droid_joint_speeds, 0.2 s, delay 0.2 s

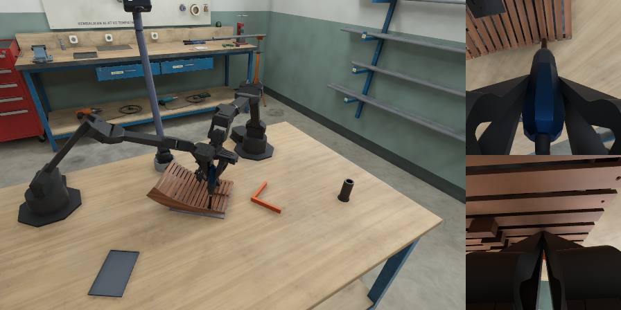R joints 74 44 62 -20 42 35, 282 140 48, 37 44 -82, -77 64 0, 0. L joints 49 27 59 5 82 -4, 394 58 190, 8 -21 -98, 80 60 -7, 27. Camera 1048 -253 751, -72 43 -54, 49 87 4

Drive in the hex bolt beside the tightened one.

[0.00, 0.00, 0.00, 0.00, 0.00, 0.00, 1.00, 0.09, 0.02, -0.02, -0.14, 0.01, 0.05, 0.66]
